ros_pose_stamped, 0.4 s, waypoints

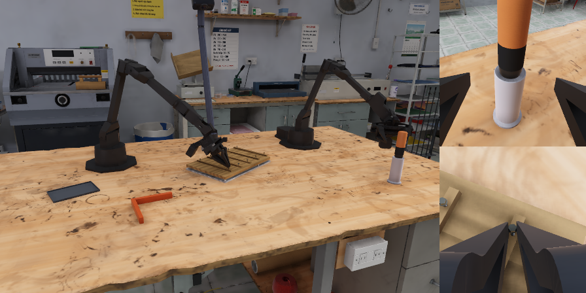R 347 -53 807, 35 46 -81, 82 -57 3, 6. L 548 558 897, 77 -54 -34, -58 -82 1, 63. Camera 1417 -471 1230, -90 33 -29, 34 94 1
right_pose: {position: {x: 0.3469, y: -0.0527, z: 0.8074}, orientation: {x: -0.842, y: -0.444, z: -0.279, w: 0.129}}
right_gripper: {position: 0.0061}
left_pose: {position: {x: 0.5476, y: 0.5585, z: 0.8970}, orientation: {x: 0.781, y: -0.246, z: 0.546, w: 0.176}}
left_gripper: {position: 0.0629}

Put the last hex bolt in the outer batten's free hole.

right_pose: {position: {x: 0.3470, y: -0.0518, z: 0.8060}, orientation: {x: -0.841, y: -0.446, z: -0.278, w: 0.129}}
right_gripper: {position: 0.0000}
left_pose: {position: {x: 0.5476, y: 0.5584, z: 0.8972}, orientation: {x: 0.781, y: -0.247, z: 0.546, w: 0.176}}
